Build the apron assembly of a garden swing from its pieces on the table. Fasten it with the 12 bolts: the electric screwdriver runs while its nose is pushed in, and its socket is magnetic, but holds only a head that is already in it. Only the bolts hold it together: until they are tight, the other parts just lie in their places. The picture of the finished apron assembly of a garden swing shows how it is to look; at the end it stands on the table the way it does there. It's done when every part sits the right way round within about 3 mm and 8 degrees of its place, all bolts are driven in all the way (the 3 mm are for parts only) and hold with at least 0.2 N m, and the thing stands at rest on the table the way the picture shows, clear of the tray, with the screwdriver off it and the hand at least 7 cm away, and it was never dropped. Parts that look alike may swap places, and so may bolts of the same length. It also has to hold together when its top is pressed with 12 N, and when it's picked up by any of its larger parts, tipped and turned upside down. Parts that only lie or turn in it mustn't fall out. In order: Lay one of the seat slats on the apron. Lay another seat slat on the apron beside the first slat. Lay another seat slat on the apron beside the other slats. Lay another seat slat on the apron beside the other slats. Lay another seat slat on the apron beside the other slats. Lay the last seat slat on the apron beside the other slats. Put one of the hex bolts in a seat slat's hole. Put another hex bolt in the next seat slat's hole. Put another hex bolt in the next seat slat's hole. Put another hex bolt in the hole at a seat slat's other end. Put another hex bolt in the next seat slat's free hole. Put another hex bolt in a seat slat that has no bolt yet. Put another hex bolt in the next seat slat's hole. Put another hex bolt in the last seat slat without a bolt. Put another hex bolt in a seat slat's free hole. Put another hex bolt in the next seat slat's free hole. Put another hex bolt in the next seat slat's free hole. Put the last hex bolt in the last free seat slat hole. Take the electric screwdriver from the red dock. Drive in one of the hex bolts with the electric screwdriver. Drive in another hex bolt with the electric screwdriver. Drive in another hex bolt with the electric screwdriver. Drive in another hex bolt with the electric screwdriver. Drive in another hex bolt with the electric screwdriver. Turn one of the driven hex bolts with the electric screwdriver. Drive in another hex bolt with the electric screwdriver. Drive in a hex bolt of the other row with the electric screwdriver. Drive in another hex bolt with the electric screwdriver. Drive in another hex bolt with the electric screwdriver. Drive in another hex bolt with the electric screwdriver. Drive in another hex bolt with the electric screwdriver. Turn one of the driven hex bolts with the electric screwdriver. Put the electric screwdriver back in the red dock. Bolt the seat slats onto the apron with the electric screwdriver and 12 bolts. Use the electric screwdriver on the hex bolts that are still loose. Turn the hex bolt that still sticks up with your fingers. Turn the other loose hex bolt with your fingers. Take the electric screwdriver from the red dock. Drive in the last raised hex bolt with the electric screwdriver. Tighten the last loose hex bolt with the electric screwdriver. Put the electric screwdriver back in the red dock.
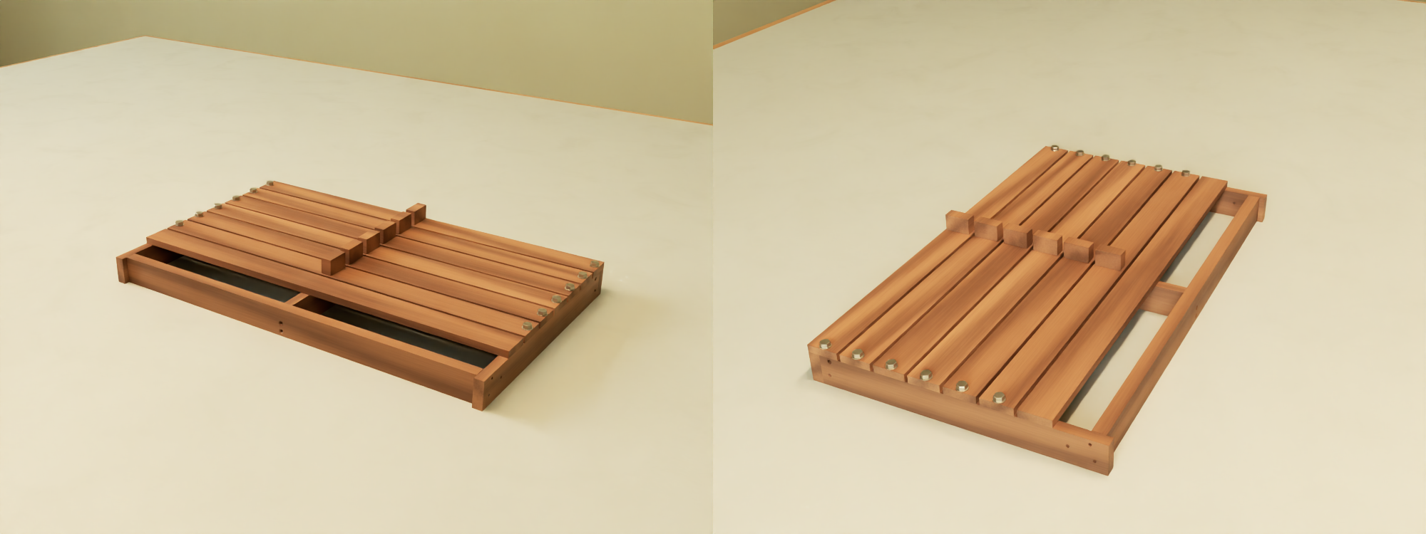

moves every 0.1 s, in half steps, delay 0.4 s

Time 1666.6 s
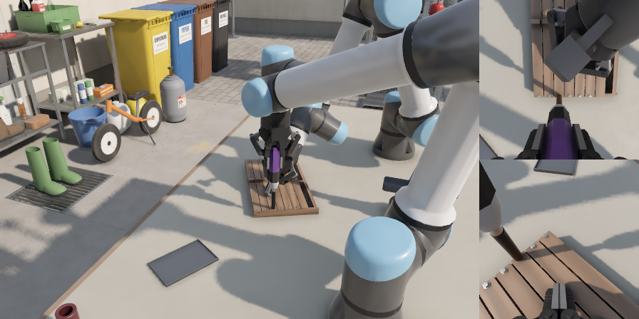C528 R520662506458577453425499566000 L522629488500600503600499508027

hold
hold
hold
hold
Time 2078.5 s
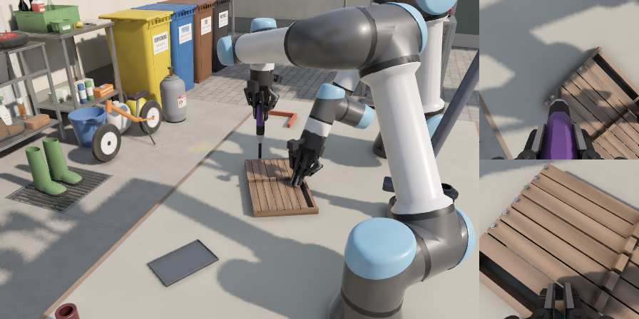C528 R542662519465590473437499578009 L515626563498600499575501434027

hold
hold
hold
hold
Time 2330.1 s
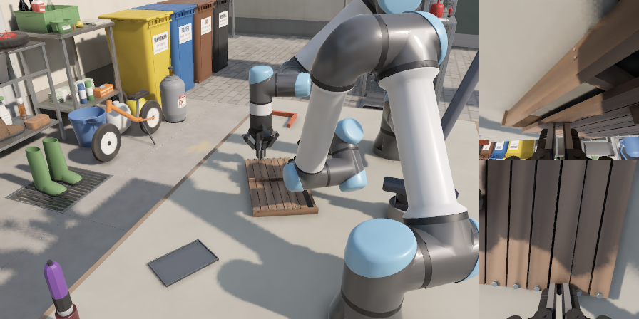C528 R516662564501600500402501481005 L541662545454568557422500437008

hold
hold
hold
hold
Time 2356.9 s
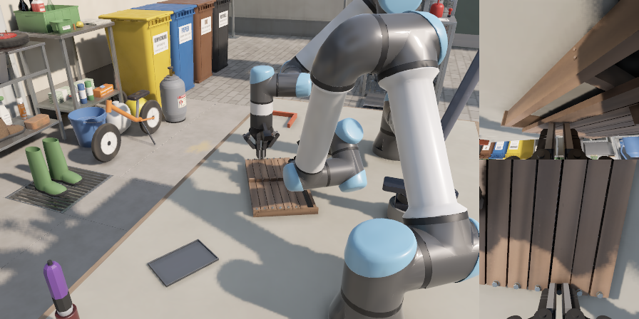C528 R516662564500600500402500481005 L541662545454568557422500438008

hold
hold
hold
hold
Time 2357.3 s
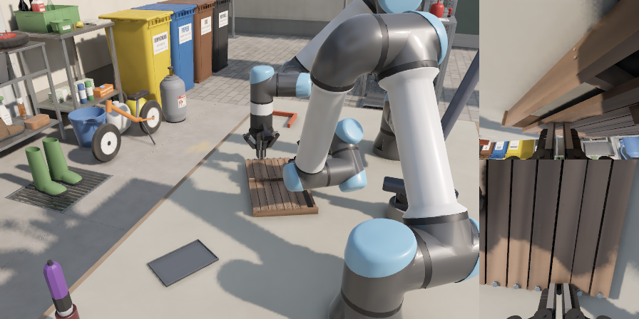C528 R516662564500600500402500481005 L541662545454568557422500438008

hold
hold
hold
hold
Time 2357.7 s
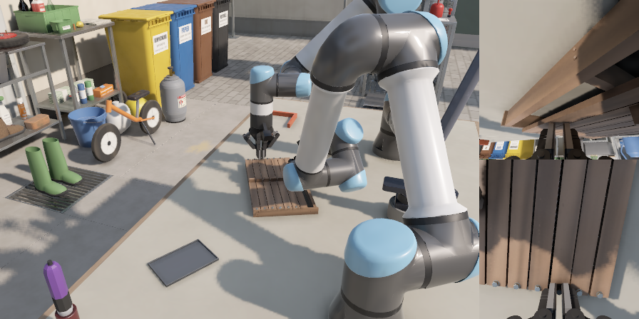C528 R516662564500600500402500481005 L541662545454568557422500438008

hold
hold
hold
hold
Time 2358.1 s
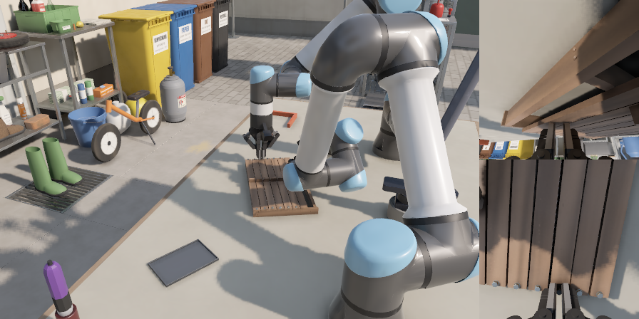C528 R516662564500600500402500481005 L541662545454568557422500438008

hold
hold
hold
hold
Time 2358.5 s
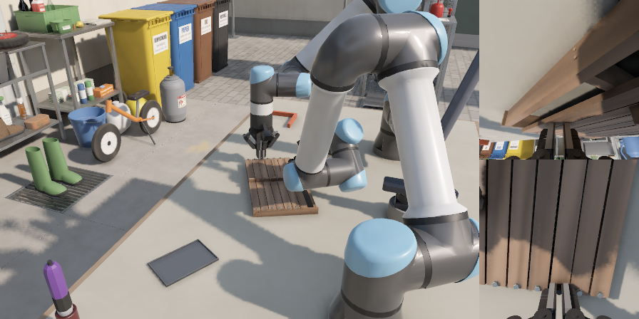C528 R516662564500600500402500481005 L541662545454568557422500438008

hold
hold
hold
hold
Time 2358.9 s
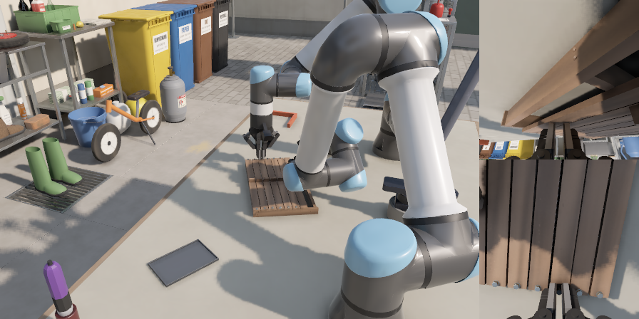C528 R516662564500600500402500481005 L541662545454568557422500438008

hold
hold
hold
hold
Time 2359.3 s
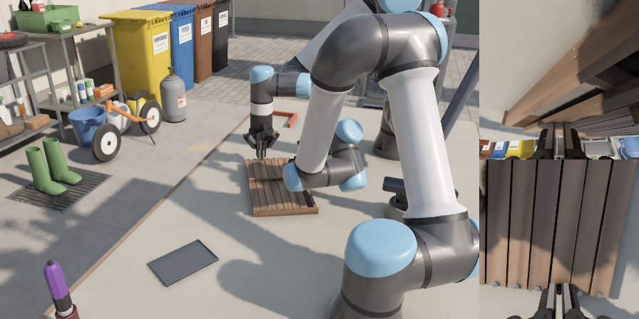C528 R516662564500600500402500481005 L541662545454568557422500438008

hold
hold
hold
hold
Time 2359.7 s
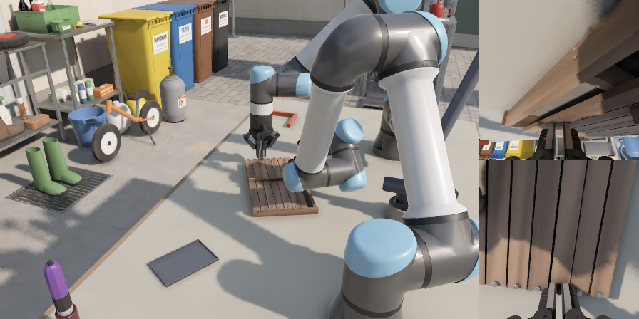C528 R516662564500600500402500481005 L541662545454568557422500438008

hold
hold
hold
hold
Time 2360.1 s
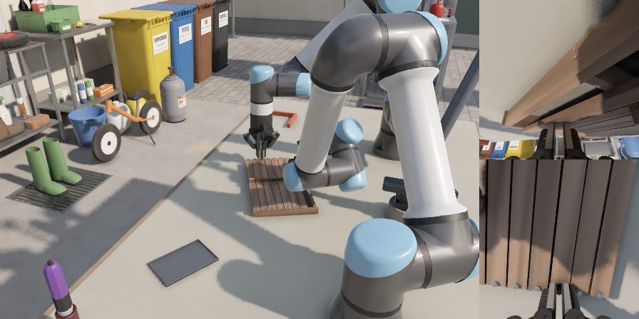C528 R516662564500600500402500481005 L541662545454568557422500438008

hold
R502498504
hold
R499498503
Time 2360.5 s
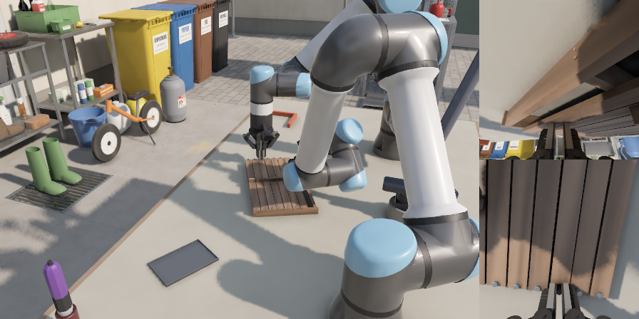C528 R516662564500600500402500481005 L541662545454568557422500438008

hold
hold
R499498503
hold
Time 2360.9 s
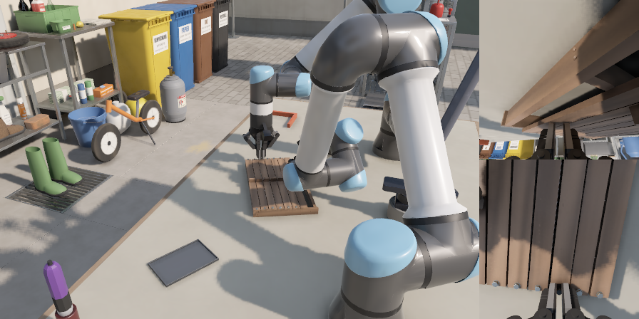C528 R516662564501600500402501481005 L541662545454568557422500438008

hold
hold
hold
hold
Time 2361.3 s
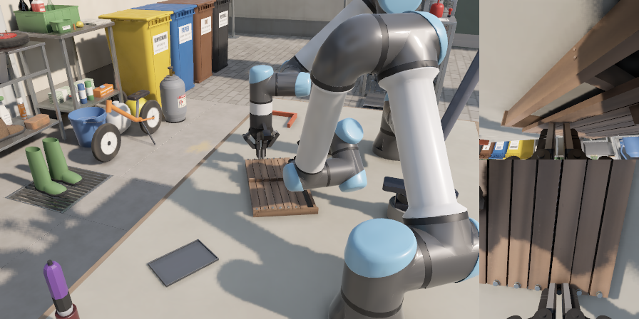C528 R516662564501600500402501481005 L541662545454568557422500438008

hold
hold
hold
hold
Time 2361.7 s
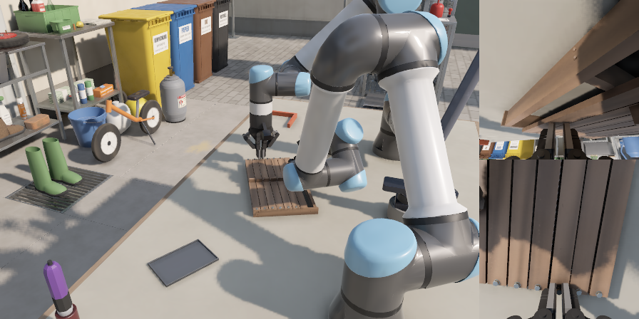C528 R516662564501600500402501481005 L541662545454568557422500438008

hold
hold
hold
hold
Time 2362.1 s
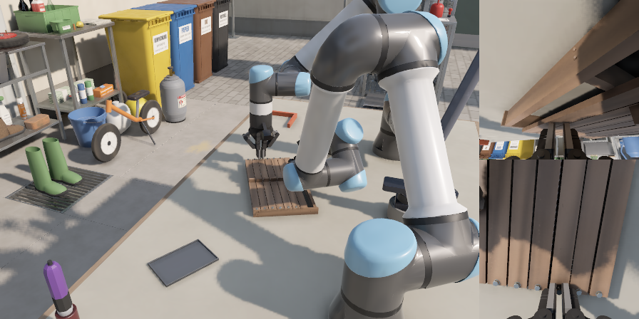C528 R516662564501600500402501481005 L541662545454568557422500438008

hold
hold
hold
hold
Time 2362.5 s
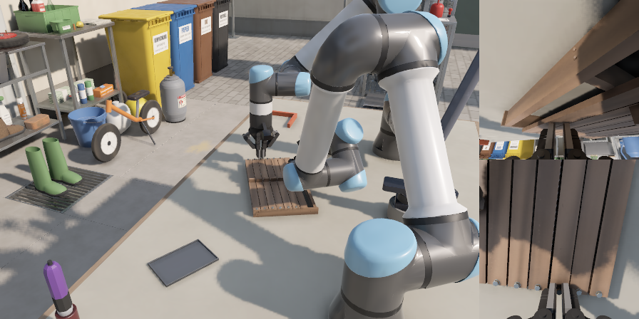C528 R516662564501600500402501481005 L541662545454568557422500438008

hold
hold
hold
hold
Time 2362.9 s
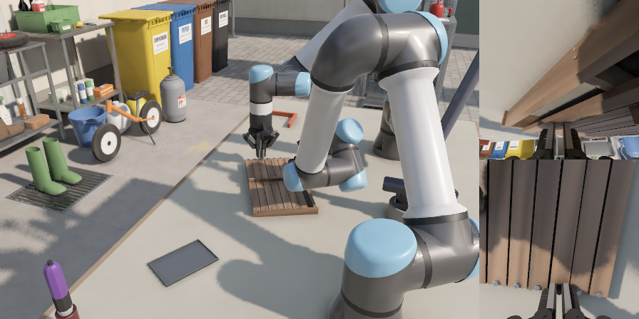C528 R516662564501600500402501481005 L541662545454568557422500438008

hold
hold
hold
hold
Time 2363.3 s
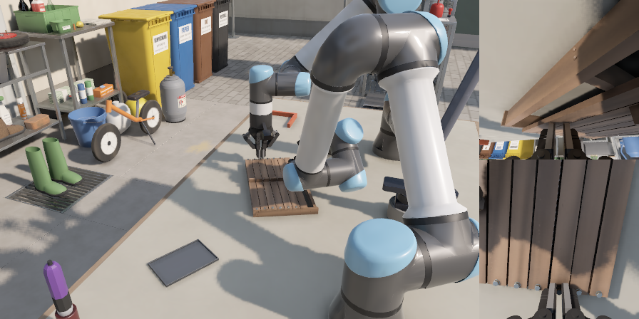C528 R516662564501600500402501481005 L541662545454568557422500438008

hold
hold
hold
hold
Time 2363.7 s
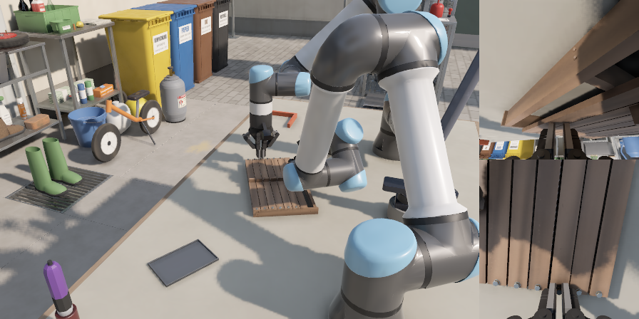C528 R516662564501600500402501481005 L541662545454568557422500438008

hold
hold
hold
hold
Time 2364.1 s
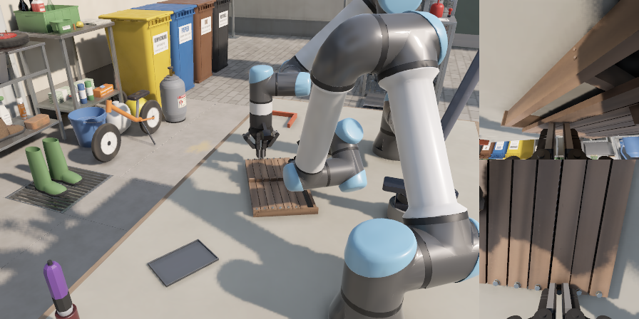C528 R516662564501600500402501481005 L541662545454568557422500438008

hold
hold
hold
hold
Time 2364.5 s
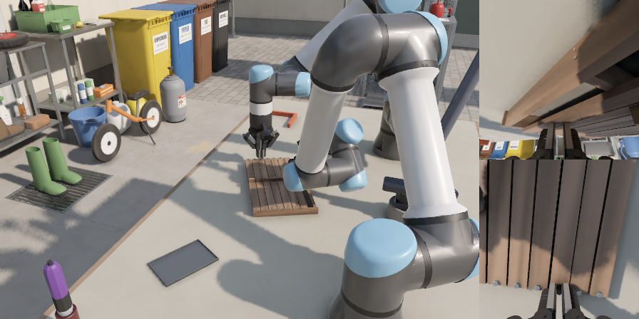C528 R516662564501600500402501481005 L541662545454568557422500438008

hold
hold
hold
hold
